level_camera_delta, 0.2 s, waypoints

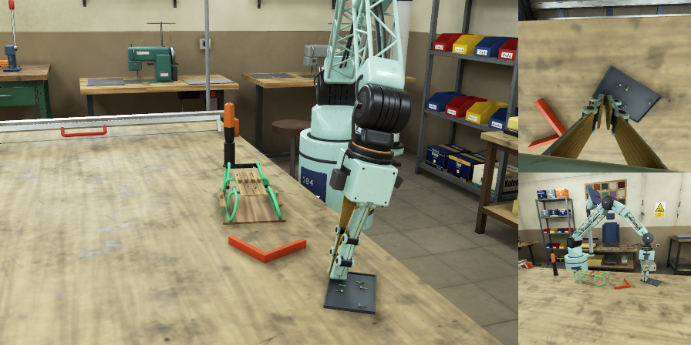R 172 517 1000, -19 98 -3, 17 1 -99, 6. Base. Camera 547, 0 30 95, 100 -1 0

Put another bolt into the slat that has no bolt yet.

R498481511499501502494
